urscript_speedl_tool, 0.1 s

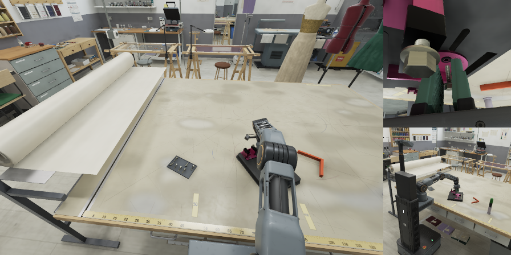R 424 674 568, 35 91 -24, 58 -1 82, 13. Base. Camera 1502, 0 64 77, 100 0 0

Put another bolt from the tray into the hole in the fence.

speedl(in_tool([0.009, -0.001, 0.019, -0.06, 0.05, 0.03]), a=5)
rq_move(235)
set_base([0.000, 0.000, 0.00])
